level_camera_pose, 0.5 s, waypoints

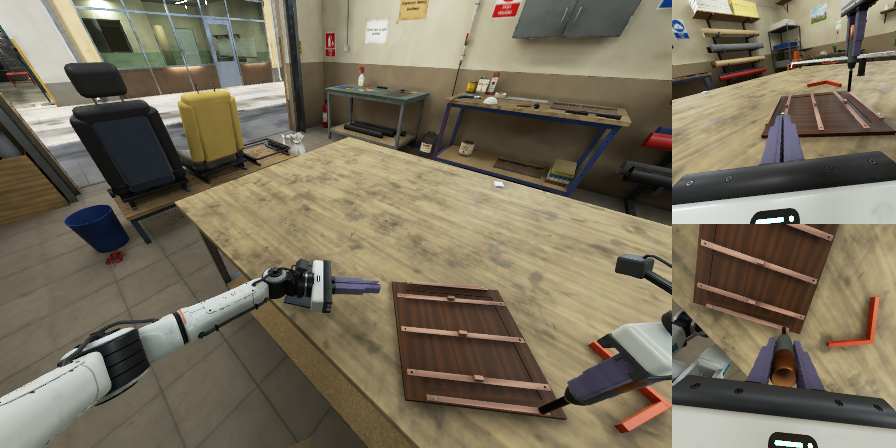R 402 417 115, 0 100 1, 100 0 5, 30. L 103 500 360, 99 14 5, 5 -1 -100, 2. Base. Camera 1339, 0 62 78, 100 0 0
R601604279500600501600500505030 L526625340599514505505499400002 B500500500

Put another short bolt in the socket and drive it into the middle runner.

R601606278499600500600501505000 L529624340599511505505500400000
